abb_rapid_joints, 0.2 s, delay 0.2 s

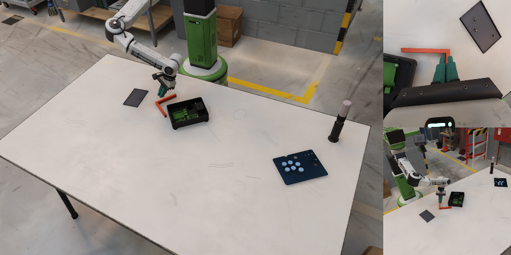R joints 9 82 -119 103 -118 90 121, 680 166 830, 27 -38 -88, -36 -89 28, 6. Torso joints 463. Base. Camera 1654 1030 1897, -56 -40 -73, -49 86 -9
MoveAbsJ [9.3,81.8,-119.0,103.3,-117.8,89.9,121.0], vmax, fine, tool0;
g_MoveTo 6.2;
Set_torso [463.0];
Set_base [0.0,0.0,0.0];

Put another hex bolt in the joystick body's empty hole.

MoveAbsJ [3.1,79.3,-110.6,89.8,-104.9,85.0,98.3], vmax, fine, tool0;
g_MoveTo 3.7;
